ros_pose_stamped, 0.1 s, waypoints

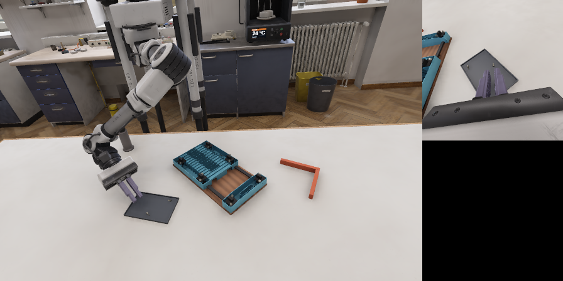R 742 40 45, 55 63 -55, 76 -65 0, 10. Base. Camera 1190 343 573, -81 -9 -58, -6 99 -8
pose: {position: {x: 0.7421, y: 0.0396, z: 0.0447}, orientation: {x: -0.800, y: -0.367, z: -0.432, w: 0.198}}
gripper: {position: 0.0101}
base: {forward: 0.0000, left: 0.0000, turn_left: 0.000}

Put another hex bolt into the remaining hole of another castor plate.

pose: {position: {x: 0.7530, y: 0.0509, z: 0.0402}, orientation: {x: -0.800, y: -0.369, z: -0.432, w: 0.192}}
base: {forward: -0.0005, left: 0.0001, turn_left: 0.000}
